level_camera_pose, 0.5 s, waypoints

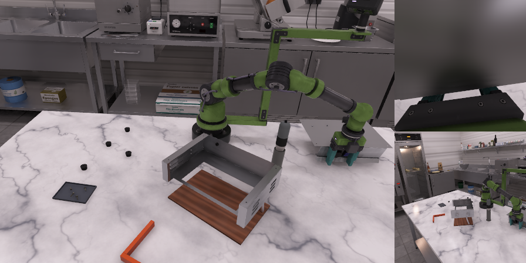R 549 634 818, 0 100 7, 100 0 -2, 67. Camera 666, 1 53 85, 100 -2 0
R637659454500600507600500498067

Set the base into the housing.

R635643450500598520600500496057
